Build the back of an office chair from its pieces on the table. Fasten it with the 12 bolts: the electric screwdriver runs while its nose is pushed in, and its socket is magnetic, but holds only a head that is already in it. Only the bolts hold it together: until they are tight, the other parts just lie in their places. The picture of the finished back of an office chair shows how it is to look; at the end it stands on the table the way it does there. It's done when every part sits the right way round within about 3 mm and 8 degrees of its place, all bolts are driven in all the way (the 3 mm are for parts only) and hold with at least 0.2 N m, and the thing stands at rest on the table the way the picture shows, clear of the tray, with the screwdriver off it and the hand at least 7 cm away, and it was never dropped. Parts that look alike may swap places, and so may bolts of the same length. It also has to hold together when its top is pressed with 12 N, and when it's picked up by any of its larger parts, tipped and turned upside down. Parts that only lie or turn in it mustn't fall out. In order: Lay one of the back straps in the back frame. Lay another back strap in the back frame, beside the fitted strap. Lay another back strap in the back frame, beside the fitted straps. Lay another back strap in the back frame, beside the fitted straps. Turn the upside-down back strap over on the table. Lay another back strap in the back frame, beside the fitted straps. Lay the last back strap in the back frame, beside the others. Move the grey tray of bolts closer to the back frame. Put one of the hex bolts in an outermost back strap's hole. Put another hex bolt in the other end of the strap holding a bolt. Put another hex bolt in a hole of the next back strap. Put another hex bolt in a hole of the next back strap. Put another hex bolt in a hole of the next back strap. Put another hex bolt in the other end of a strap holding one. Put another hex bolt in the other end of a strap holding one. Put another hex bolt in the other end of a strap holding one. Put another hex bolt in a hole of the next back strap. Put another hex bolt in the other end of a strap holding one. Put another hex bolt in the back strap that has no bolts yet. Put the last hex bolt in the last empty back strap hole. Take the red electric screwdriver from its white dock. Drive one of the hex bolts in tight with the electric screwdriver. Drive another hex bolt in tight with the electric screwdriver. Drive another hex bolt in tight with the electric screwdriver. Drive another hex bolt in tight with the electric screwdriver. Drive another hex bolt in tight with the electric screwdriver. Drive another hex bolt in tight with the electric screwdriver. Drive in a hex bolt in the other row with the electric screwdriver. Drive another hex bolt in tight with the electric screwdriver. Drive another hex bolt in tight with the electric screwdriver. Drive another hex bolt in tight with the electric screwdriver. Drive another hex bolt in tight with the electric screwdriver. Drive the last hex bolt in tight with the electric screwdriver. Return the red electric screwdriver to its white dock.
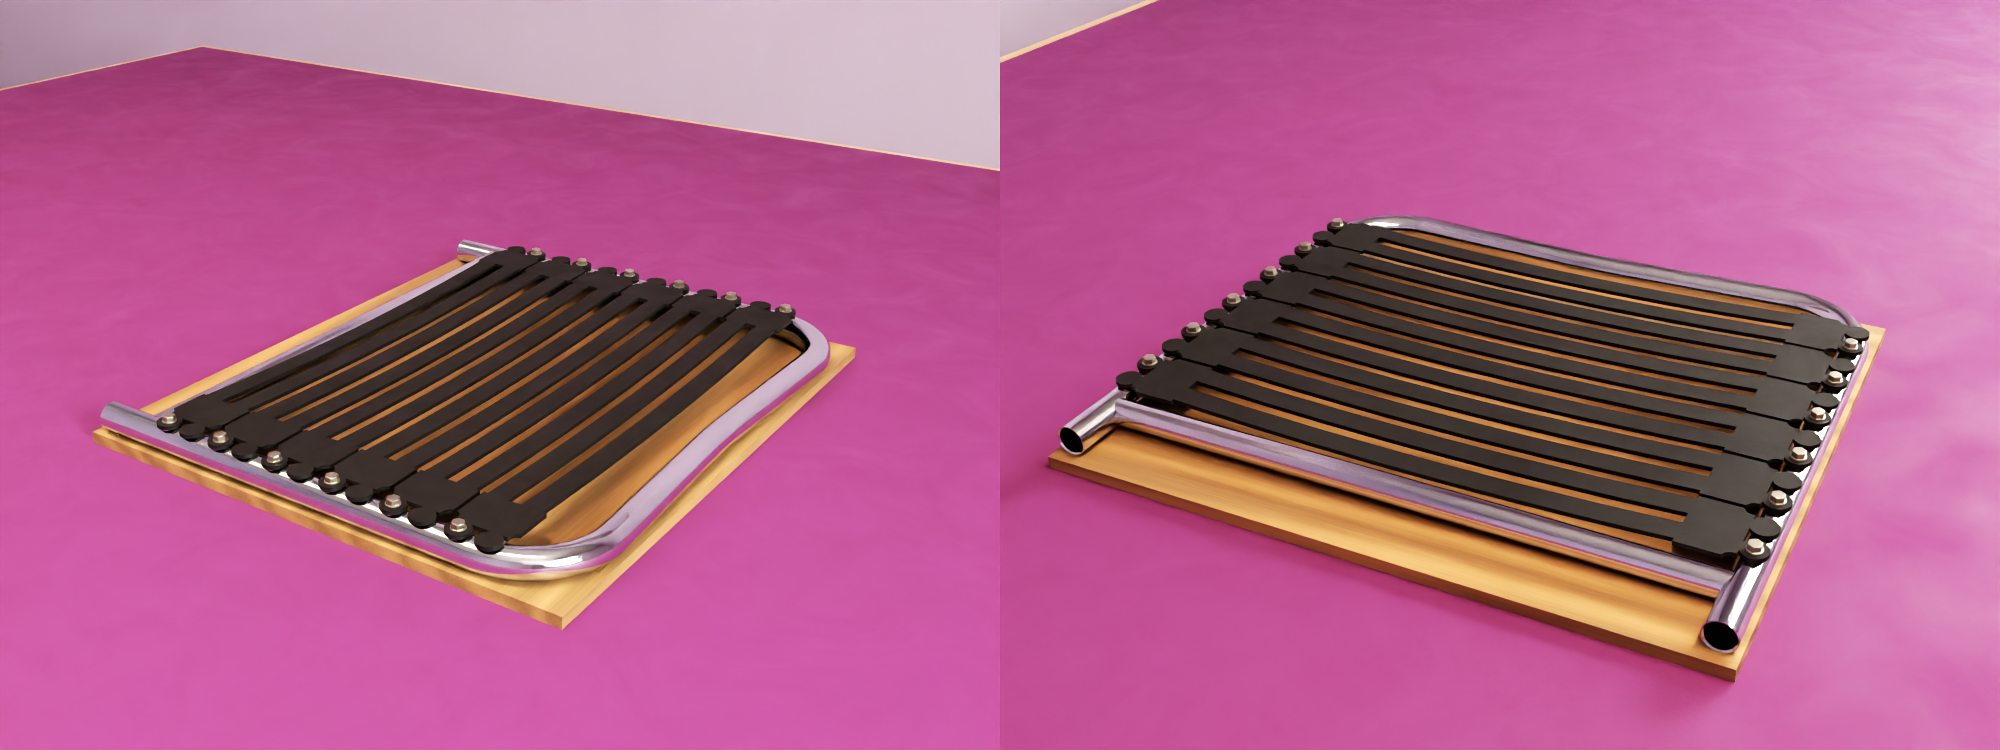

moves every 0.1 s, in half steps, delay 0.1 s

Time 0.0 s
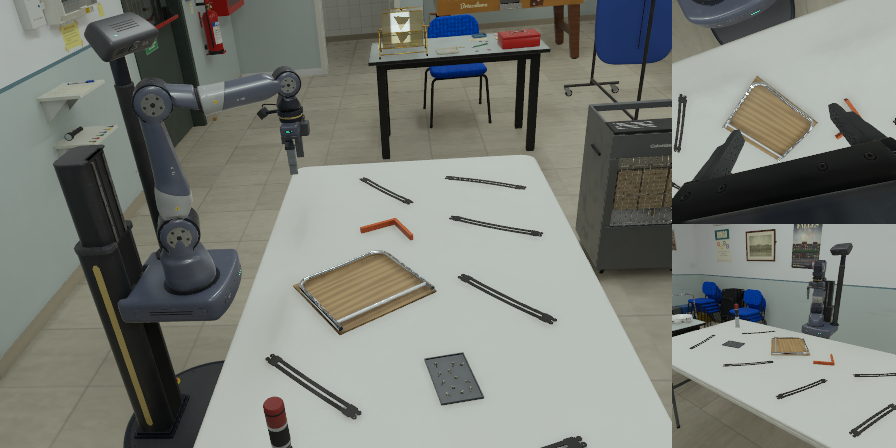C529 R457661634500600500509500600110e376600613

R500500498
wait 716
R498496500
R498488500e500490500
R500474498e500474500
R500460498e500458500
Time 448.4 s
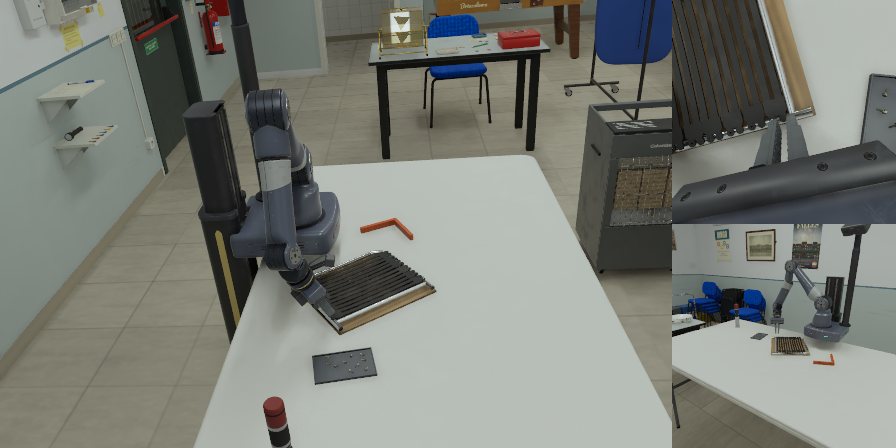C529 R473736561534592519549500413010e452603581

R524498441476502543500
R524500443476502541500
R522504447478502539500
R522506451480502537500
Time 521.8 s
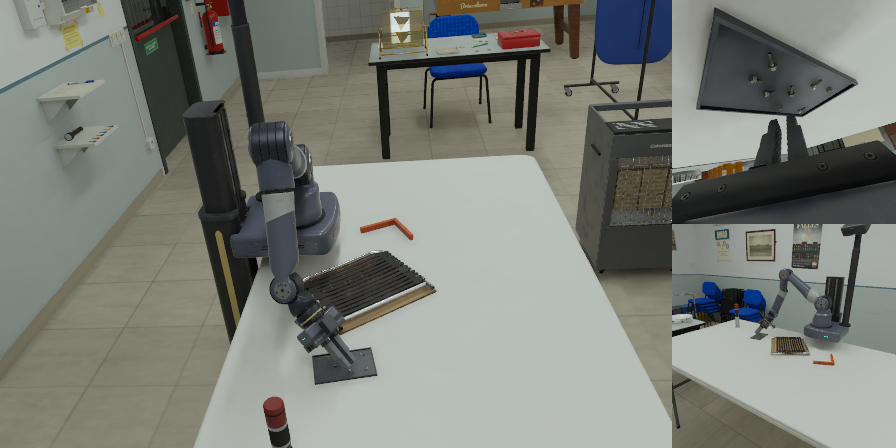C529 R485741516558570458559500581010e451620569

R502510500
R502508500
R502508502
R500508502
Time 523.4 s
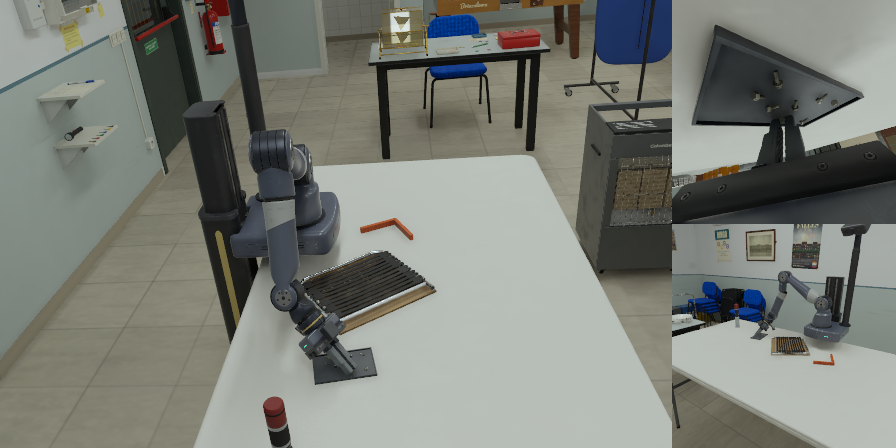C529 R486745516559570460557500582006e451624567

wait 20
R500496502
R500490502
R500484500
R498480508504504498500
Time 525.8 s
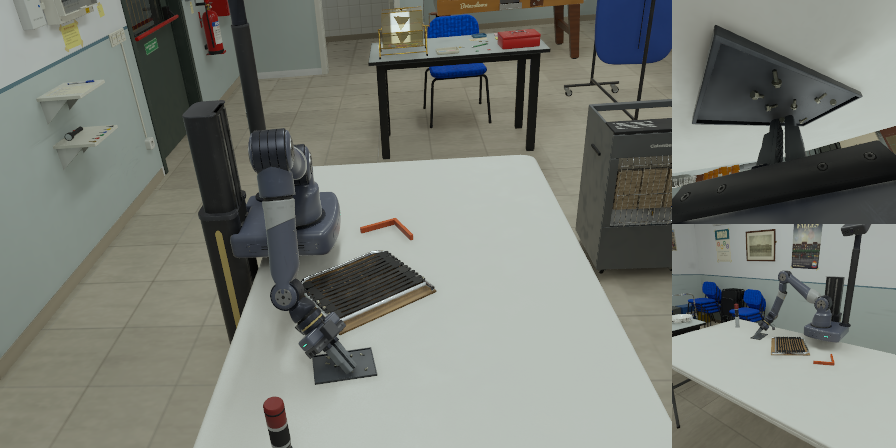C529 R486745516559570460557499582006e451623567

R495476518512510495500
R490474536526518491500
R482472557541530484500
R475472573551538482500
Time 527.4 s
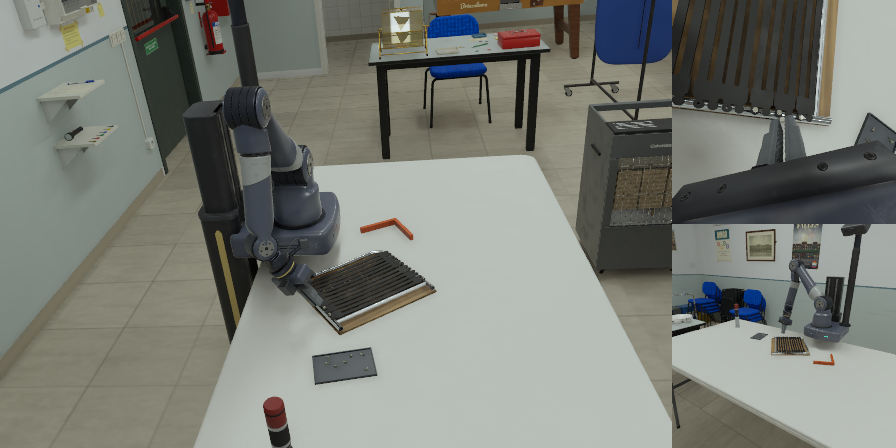C529 R465736575551586509571464439006e438602584

R478512553541534514500
R486512539530526511500
R493510524520516509500
R497508512512508505500
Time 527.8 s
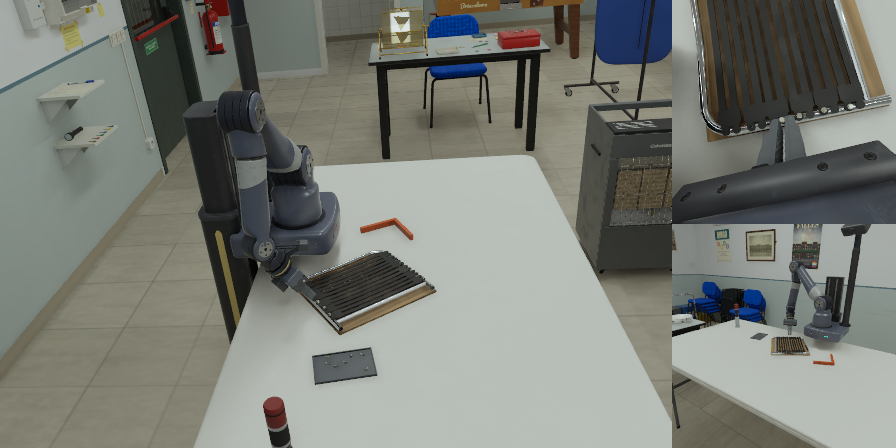C529 R460738586547586523552494415006e435604583

hold
hold
hold
hold
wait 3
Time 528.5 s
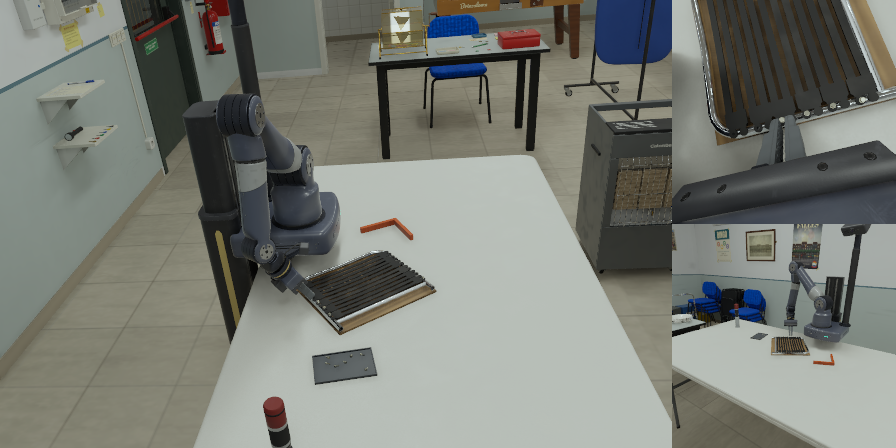C529 R459739588545585526550500413006e435605582

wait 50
R500500502
R498502504
R496504504
R496504504
hold
R500500504
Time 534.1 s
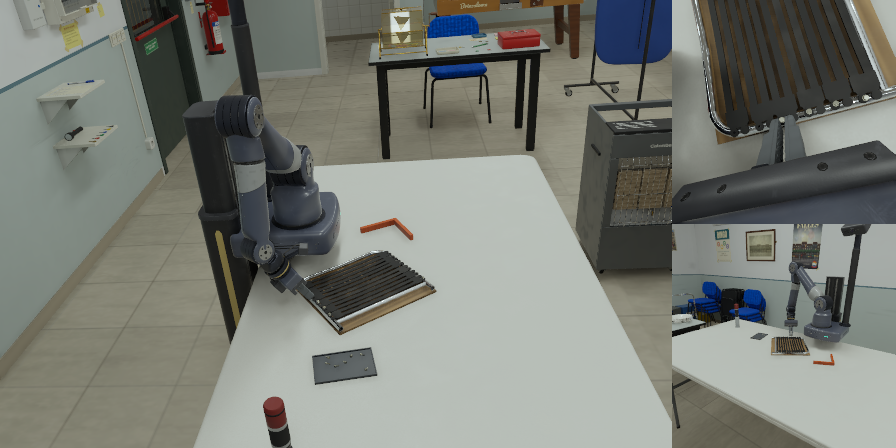C529 R459740588545585526550500413006e434606581

R500502502
hold
hold
R500500500
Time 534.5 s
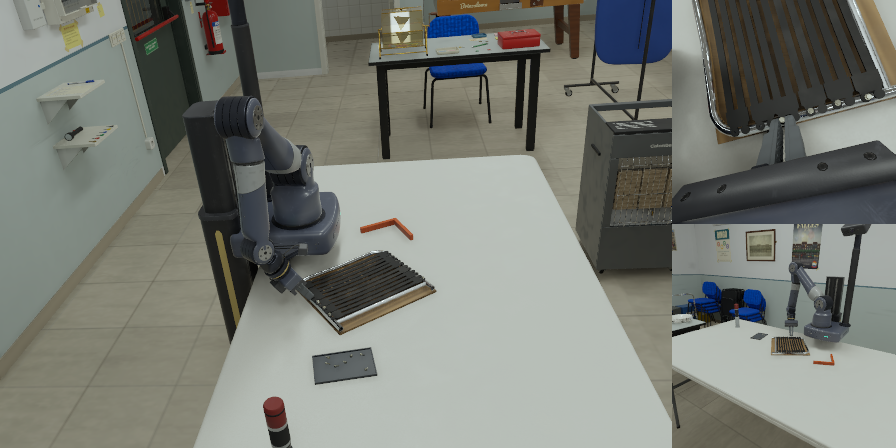C529 R458741589545585526550500413006e434606581

R502500500
hold
R504500502
hold
R500502502
hold
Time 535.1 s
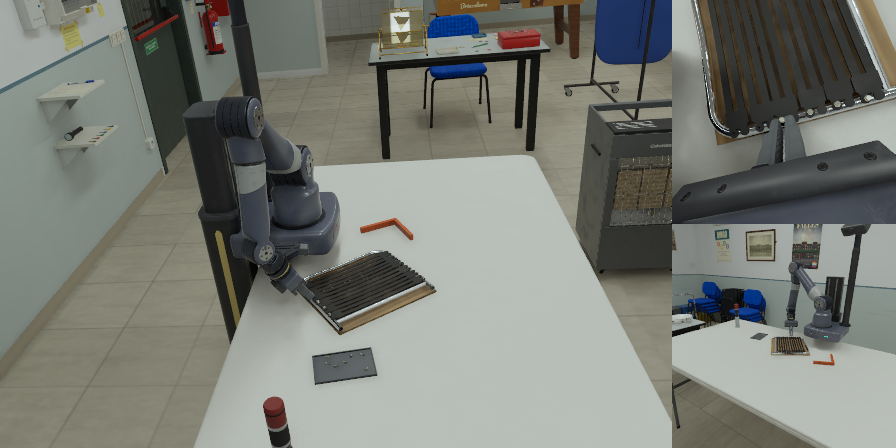C529 R459741589545585526550500413006e434607581

hold
hold
R500500500
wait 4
R502502502
hold
hold
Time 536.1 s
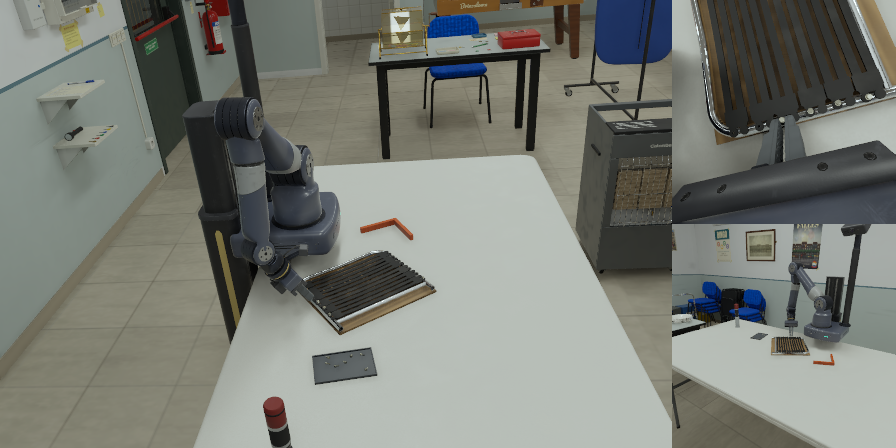C529 R459741589545585526550500413006e434607580

hold
R500502502
hold
hold
R500500500
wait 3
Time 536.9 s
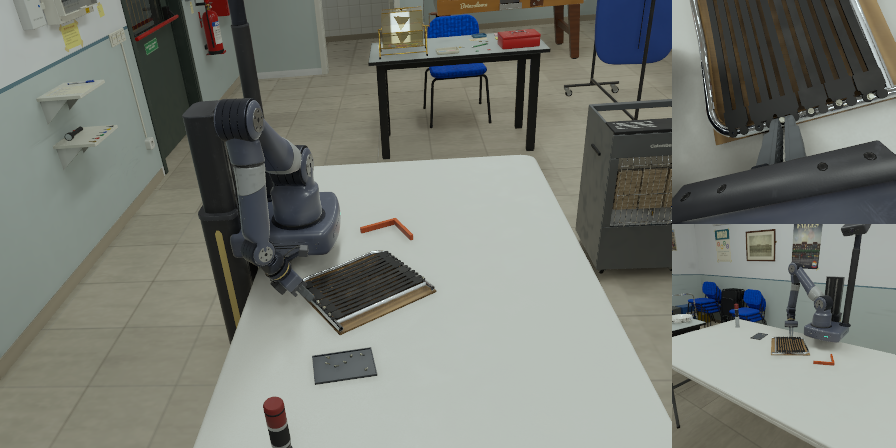C529 R459742589545585526550500413006e433607580

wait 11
R500496502500500500514
R500496502500500500504
hold
R502498500
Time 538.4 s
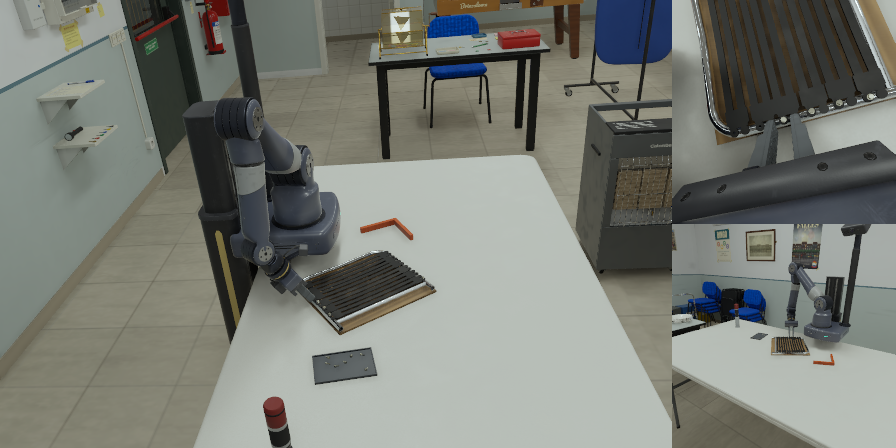C529 R458741589545585526550500413015e433607580

R502494500
R502492500
R502490500
R504490498
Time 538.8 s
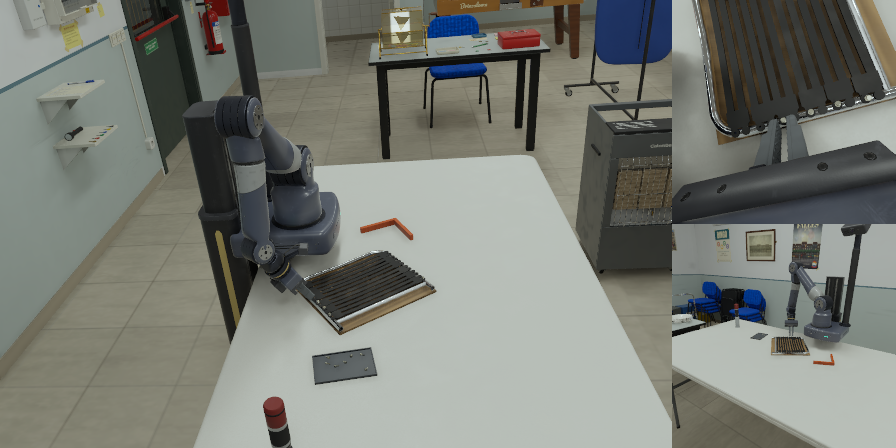C529 R459740589545585526550500413010e434606581

R504492498
R502494498
hold
hold
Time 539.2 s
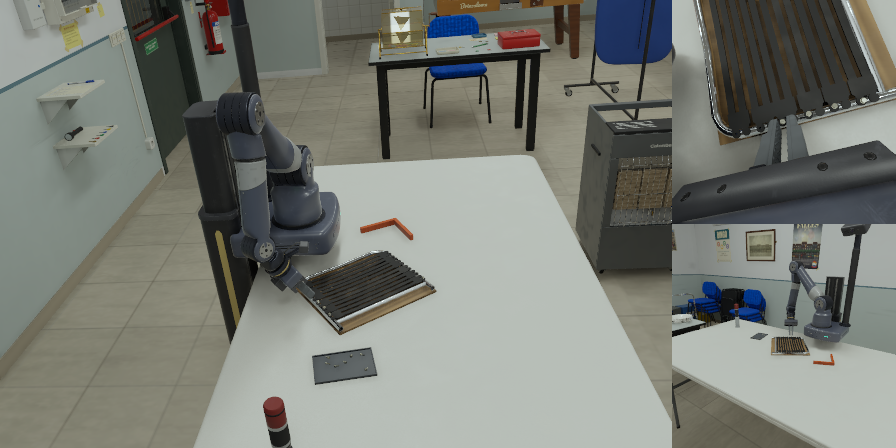C529 R459739588545585526550500413010e435605582

hold
hold
hold
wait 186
R502494498498496498500
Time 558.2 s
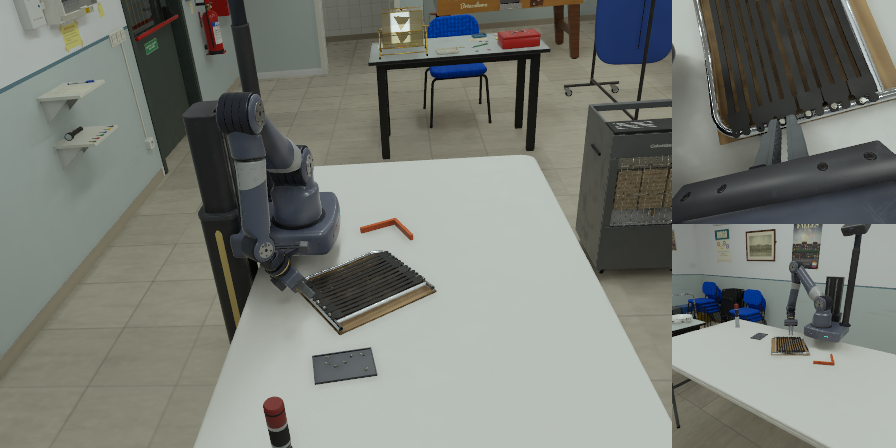C529 R459739588545585526550500413010e435605582

R506484492492488496500
R509480484486472491500
R513482477479454483500
R515486469475442477500
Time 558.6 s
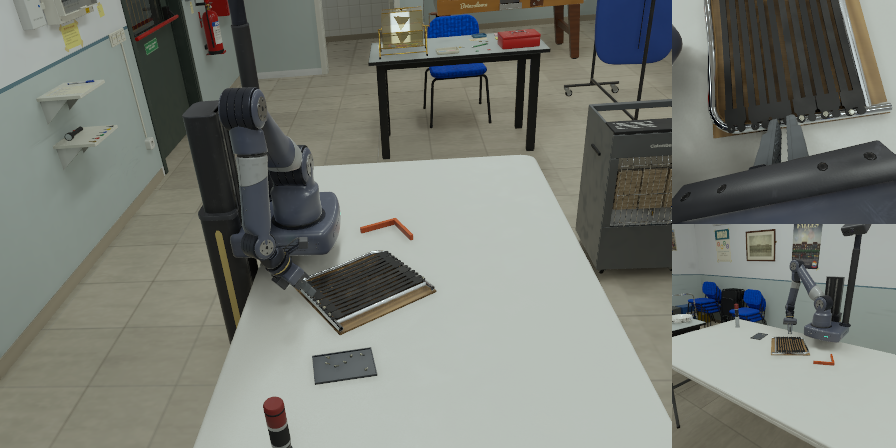C529 R460736586546585526562490422010e436603584

R517490465475436475500
R518494463475434475500
R518496461475434473500
R520496463475434471500
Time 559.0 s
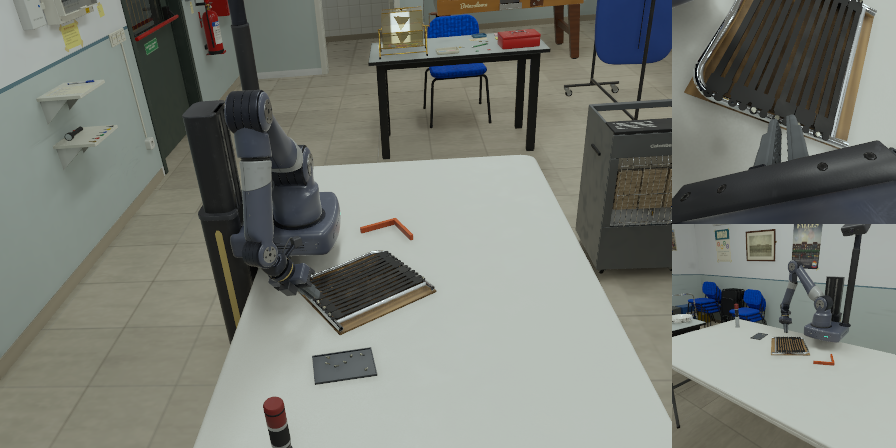C529 R464734578547582533586464464010e440604582

R521498465475434471500
R522500463475434471500
R520502461475434469500
R520502459477434467500
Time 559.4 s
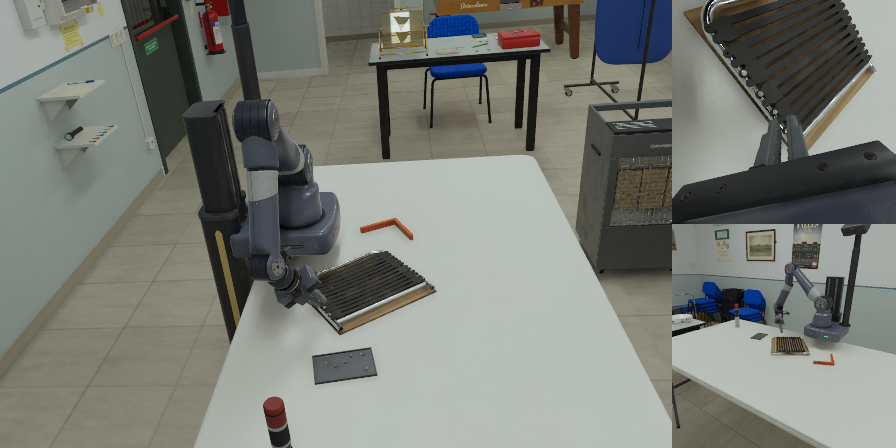C529 R468733569546578542581443517010e444608577

R518500459477436469500
R520498459477438467500
R522498459476436465500
R520502459477436467500
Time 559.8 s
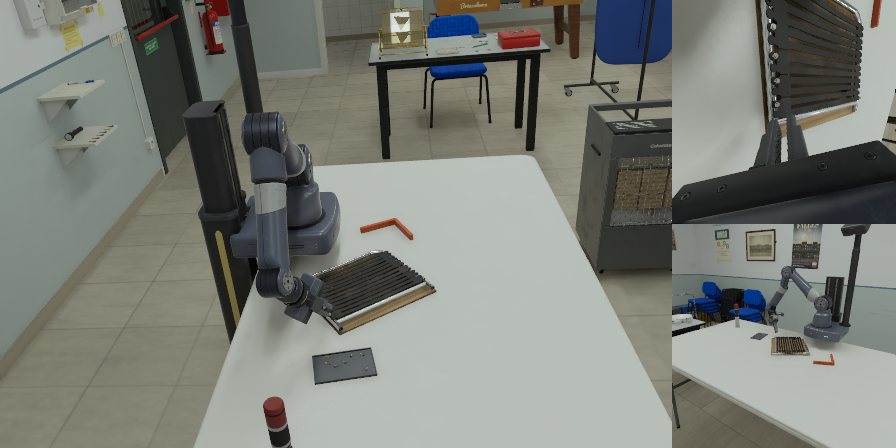C529 R472733560543575551545434560010e448615572

R520502457478436465500
R518502459480438465500
R518502459480436463500
R520500461480438463500
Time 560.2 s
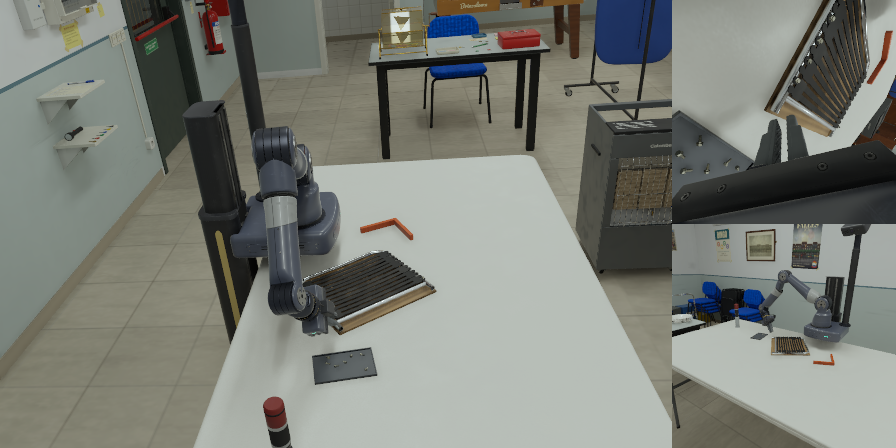C529 R476734550536573558492440580010e453622568

R520502461480438463500
R520506461482436461500
R520512463484436461500
R518516463486438461500
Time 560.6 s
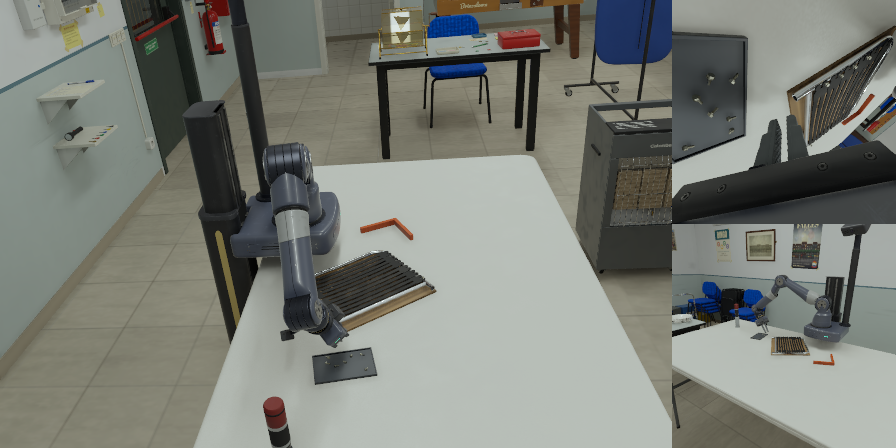C529 R481735541527572564440461570010e458631564

R517520465488438460500
R513520469490442462500
R511516476493452466500
R507510482493464476500
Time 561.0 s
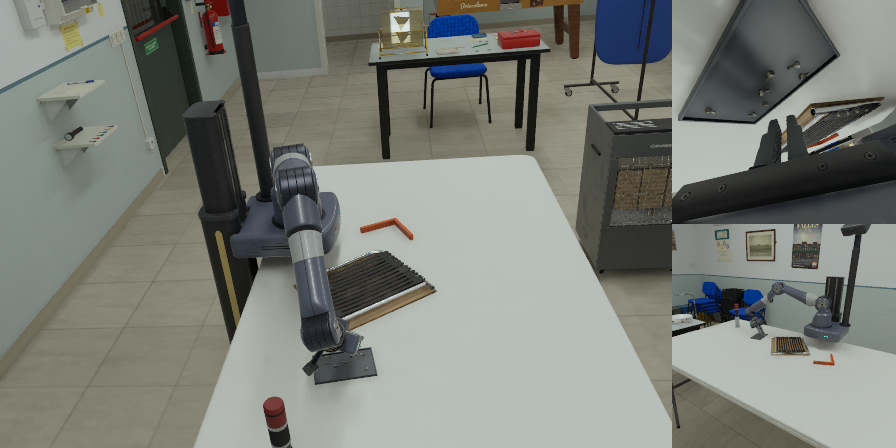C529 R484739533518571569408488536010e463645560

R503508488495476484500
R502504494498488492500
hold
hold
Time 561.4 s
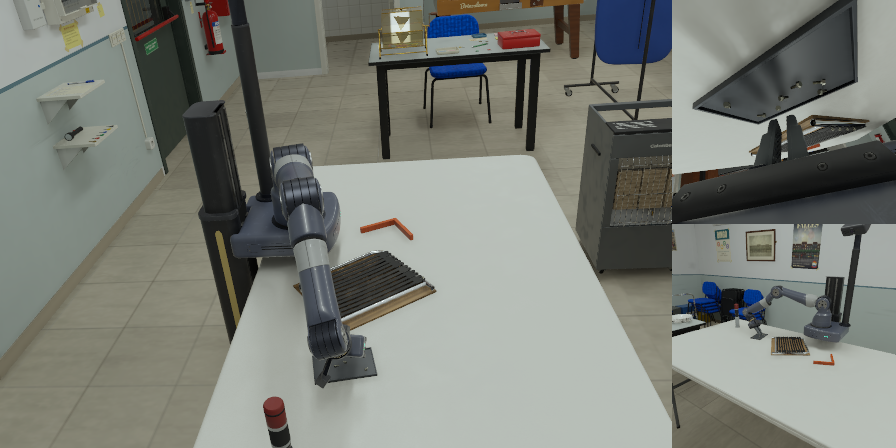C529 R485741531514571569402499521010e465651559

R500500502
hold
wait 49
R502500504500500498500
R502506504
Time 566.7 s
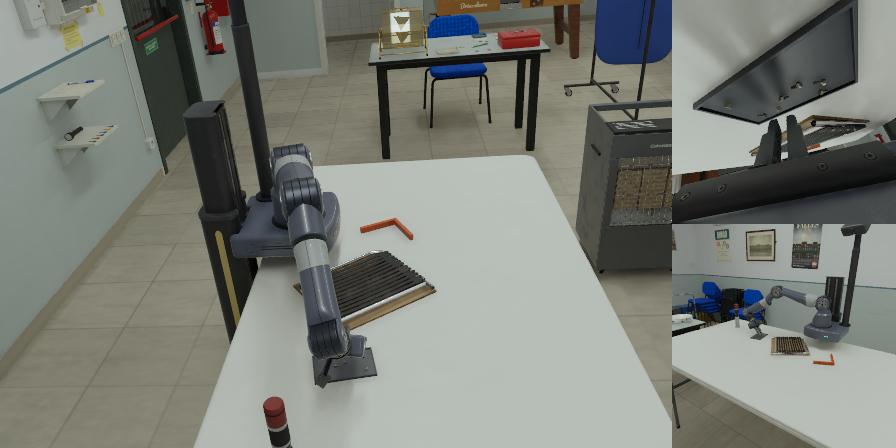C529 R485741531514571569402499521010e465651559

R502508504
R502508502
R502508502
R502508502
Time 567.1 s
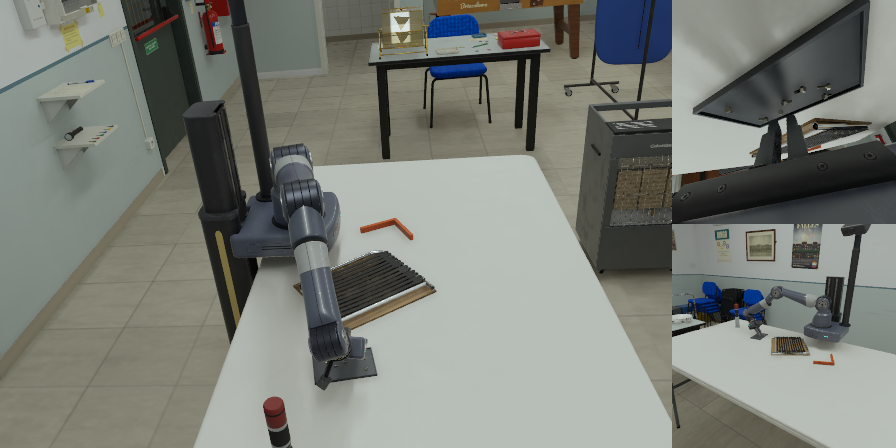C529 R485743531515570569402500521010e465652559

R500506502
R500504502
R500504502
hold
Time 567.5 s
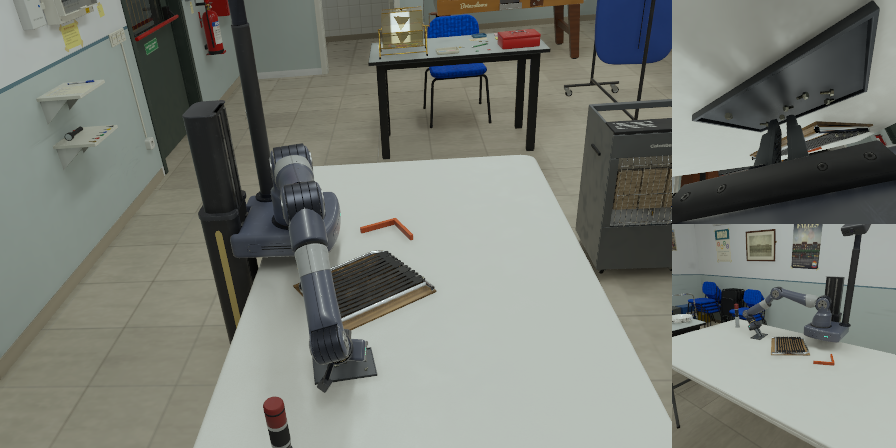C529 R486745531515570569402500521010e466654558

R500502502
hold
R500500502
R500500502
R500500502500500500490
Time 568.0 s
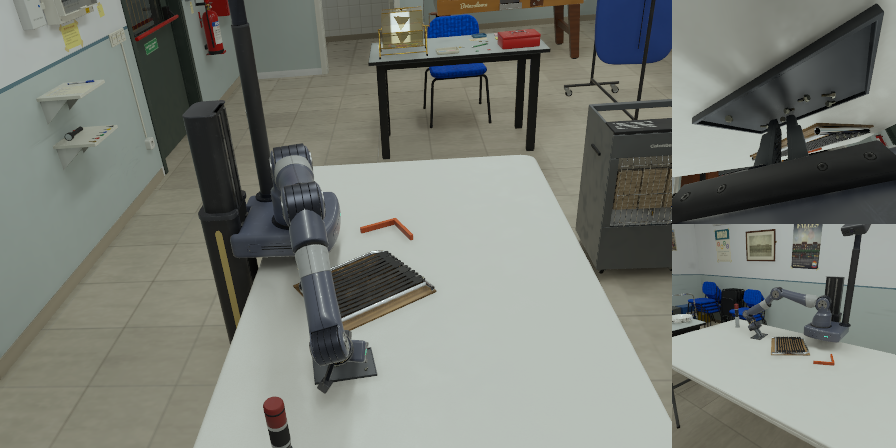C529 R486745531515571569402500521010e466654558

hold
hold
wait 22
R500498502
R500494504
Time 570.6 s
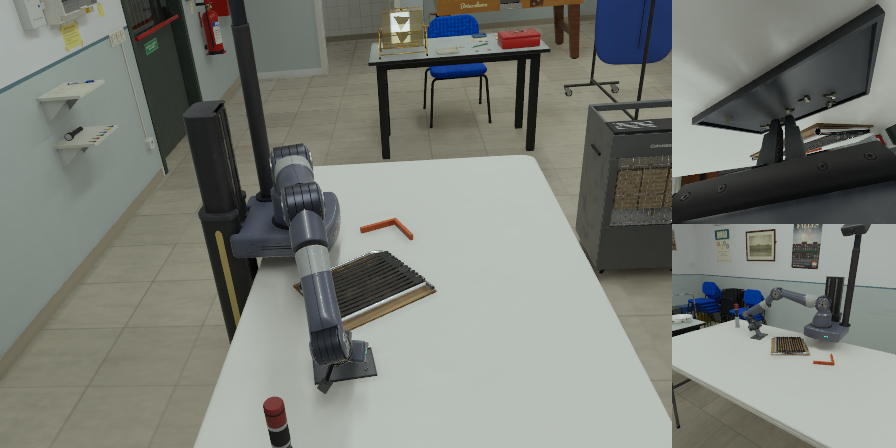C529 R486745531515570569402500521006e466654558

R500490504
R500486502
R502480506500500504500
R509476520501504514500
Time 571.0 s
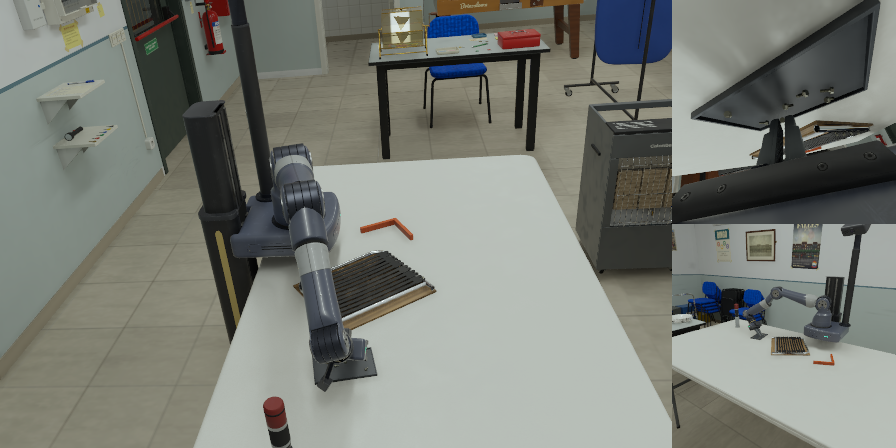C529 R486744531515570569402500521006e466653559

R518474537501508528500
R528470553500512544500
R537470564494514554500
R541472576488514559500
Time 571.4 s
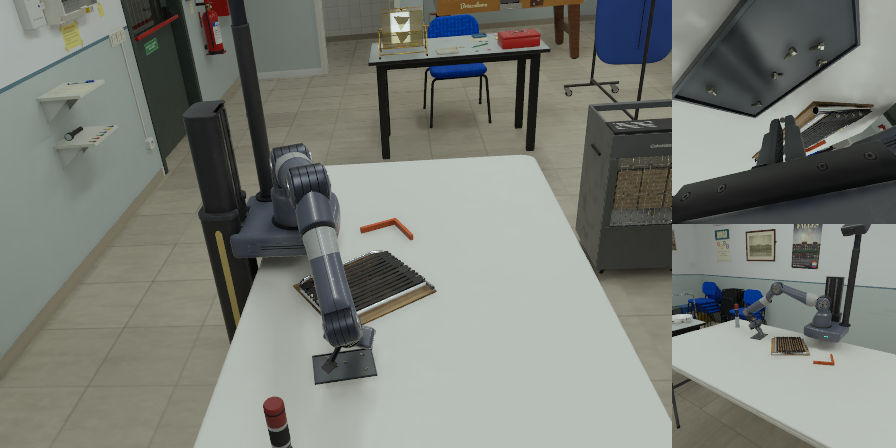C529 R489738538504572569406480527006e472642562

R544478582484512557500
R546486586480510555500
R542492582474508551500
R539496580470504547500
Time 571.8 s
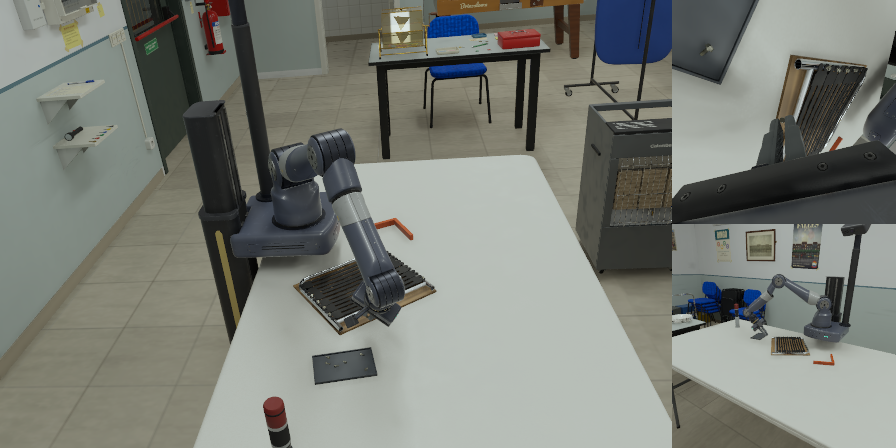C529 R499734556478576561425447540006e487628573

R539498578466502539500
R544502582461502536500
R545502580457500528500
R549502578455498522500
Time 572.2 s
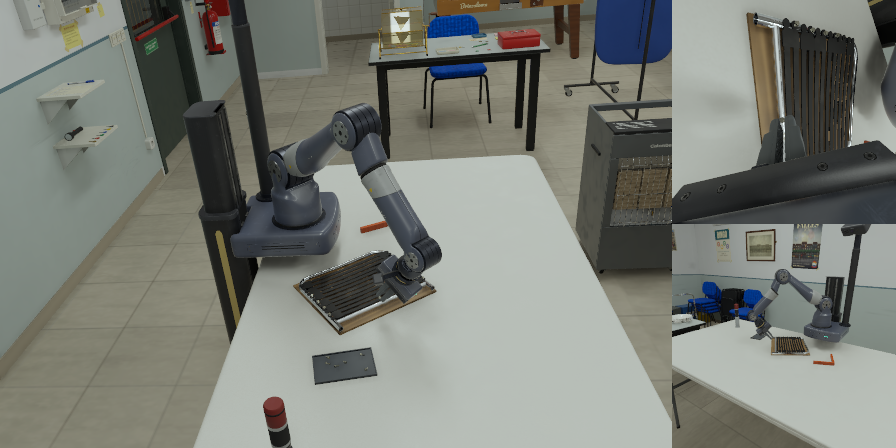C529 R508734573454579541445439557006e502620588

R549502576453498516500
R549504574450498508500
R551504574450498500500
R553506574452500494500
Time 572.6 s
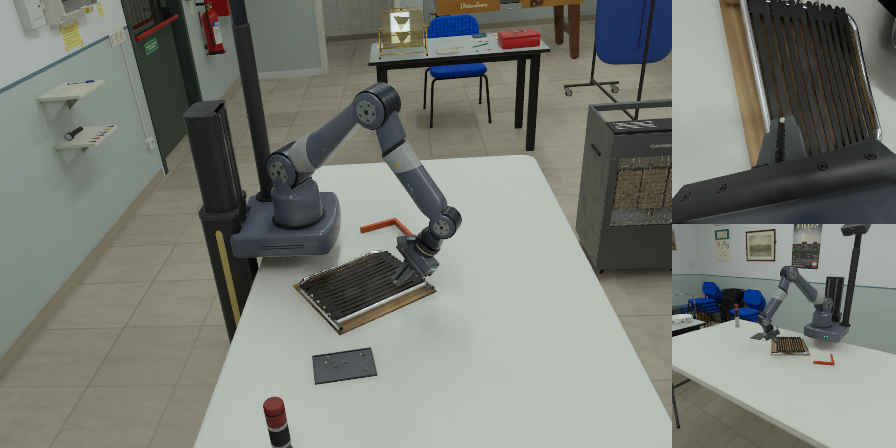C529 R519734590444582510451457575006e515614608

R553510566455502488500
R544514554461504484500
R536514545469504483500
R521512527482504489500
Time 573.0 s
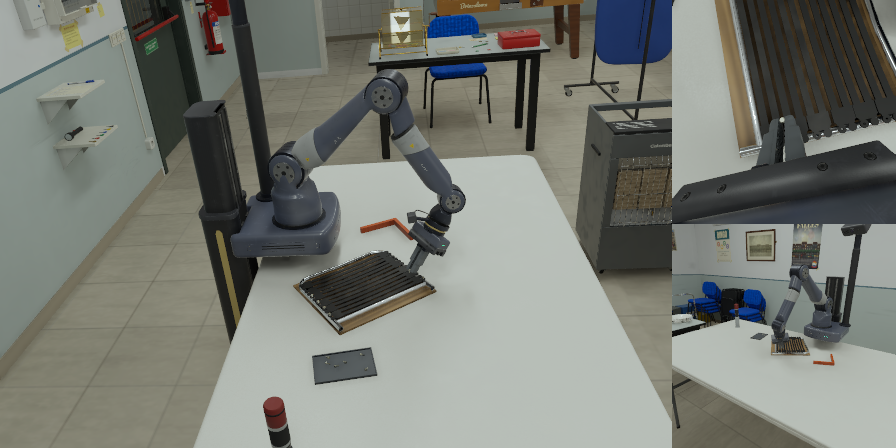C529 R531737604450585481449489585006e522613627

R511510516490504492500
hold
hold
hold
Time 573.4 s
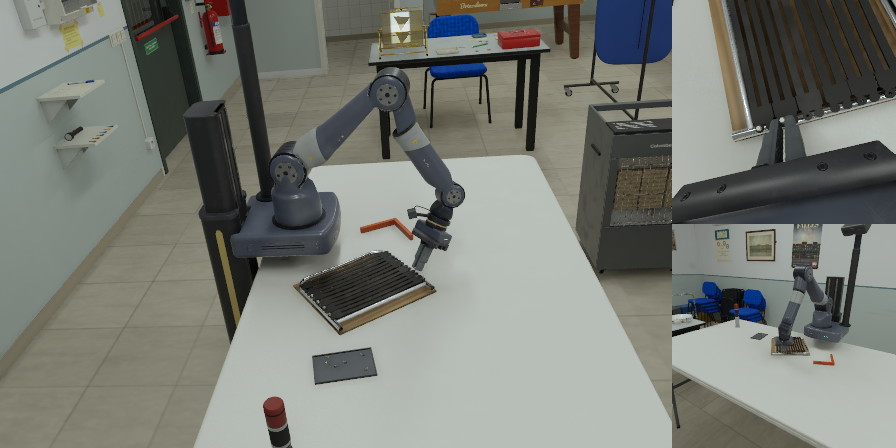C529 R534739609455585474451500587006e524613632

hold
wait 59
R500500500
R502502500
R502504498
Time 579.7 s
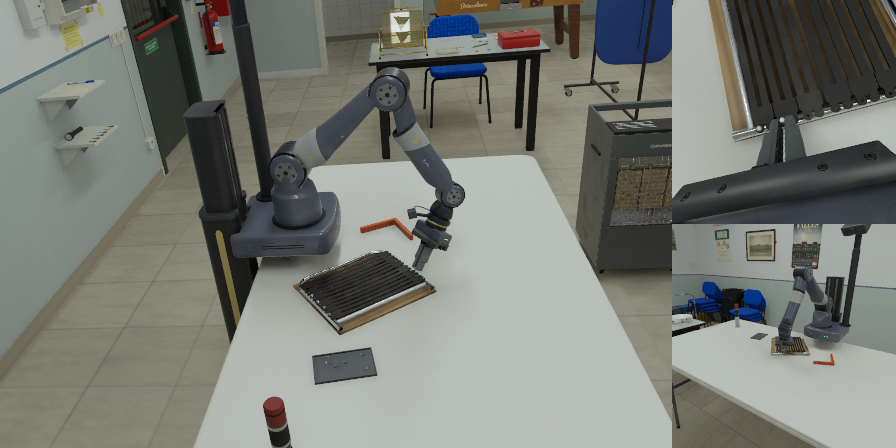C529 R534739609455585474451500587006e524613632

R502504498
R500504498
R500504500
hold
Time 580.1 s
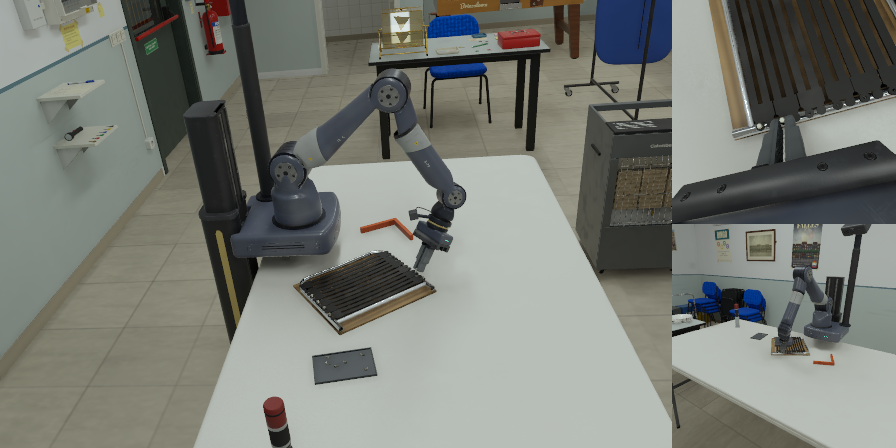C529 R535740608455585474451500587006e525614632

hold
R498500500
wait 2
R496500500
hold
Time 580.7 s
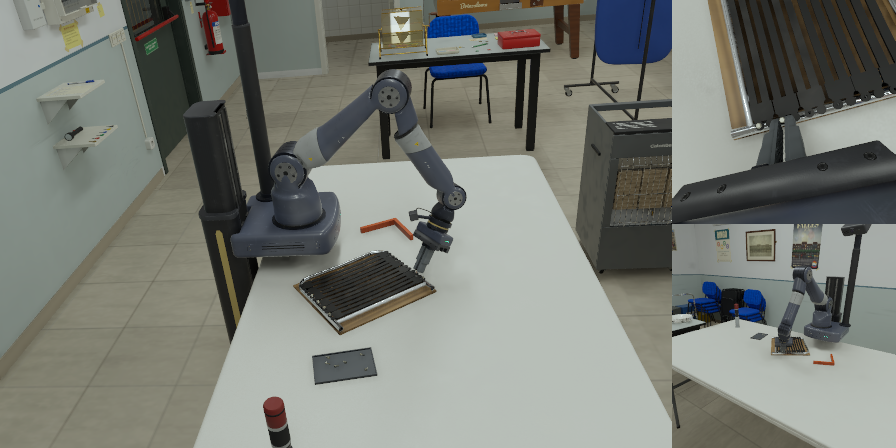C529 R535741608455585474451500587006e525615632

R500500498
hold
hold
R500500502
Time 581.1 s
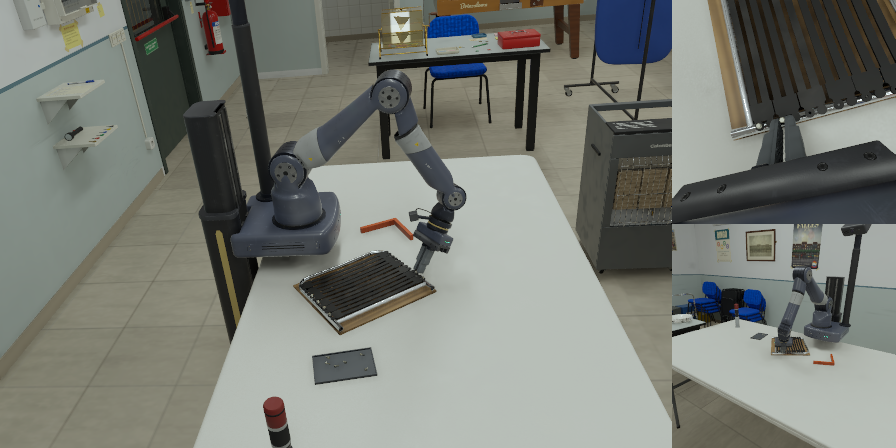C529 R535741608455585474451500587006e525615631

R500502502
hold
R498502500
hold
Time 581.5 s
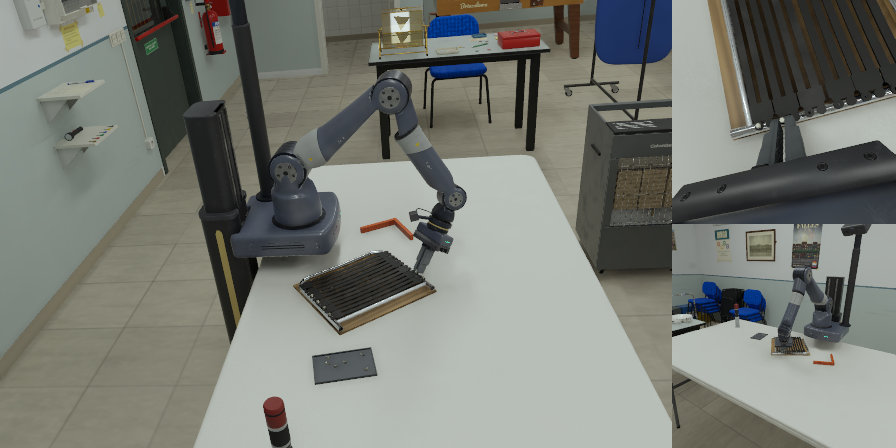C529 R535741608454585474451500587006e525615632

R498500500
hold
R498500500
hold
hold
